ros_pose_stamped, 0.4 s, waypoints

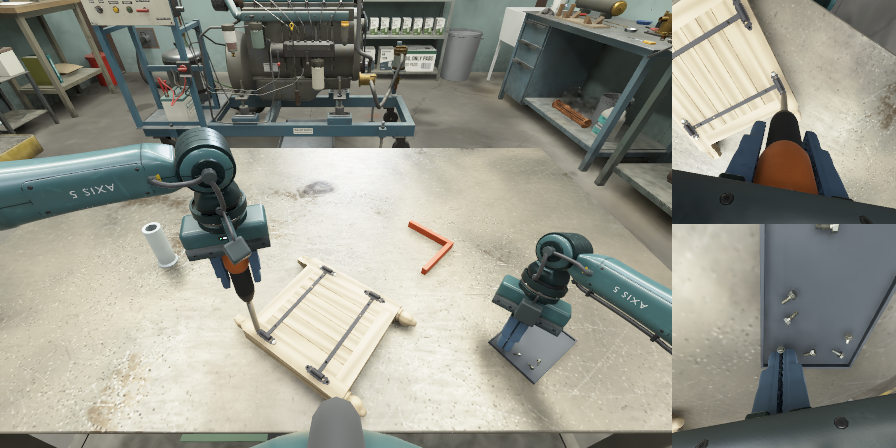R 414 -329 18, -26 22 -94, -63 -77 -1, 2. L 432 153 192, -1 0 -100, -26 97 0, 37. Base. Head 0 41. Camera 114 0 581, 75 0 -66, 0 -100 0
right_pose: {position: {x: 0.4137, y: -0.3287, z: 0.0177}, orientation: {x: -0.928, y: 0.331, z: 0.162, w: 0.062}}
right_gripper: {position: 0.0018}
left_pose: {position: {x: 0.4323, y: 0.1526, z: 0.1920}, orientation: {x: 0.132, y: -0.991, z: 0.001, w: 0.005}}
left_gripper: {position: 0.0370}
base: {forward: 0.0000, left: 0.0000, turn_left: 0.000}
head: {pan: 0.000, tilt: 0.716}

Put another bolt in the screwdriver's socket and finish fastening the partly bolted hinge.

right_pose: {position: {x: 0.4137, y: -0.3287, z: 0.0577}, orientation: {x: -0.927, y: 0.331, z: 0.162, w: 0.063}}
right_gripper: {position: 0.0000}
left_pose: {position: {x: 0.4323, y: 0.1526, z: 0.1840}, orientation: {x: 0.132, y: -0.991, z: 0.000, w: 0.005}}
left_gripper: {position: 0.0273}
base: {forward: 0.0002, left: -0.0006, turn_left: 0.001}
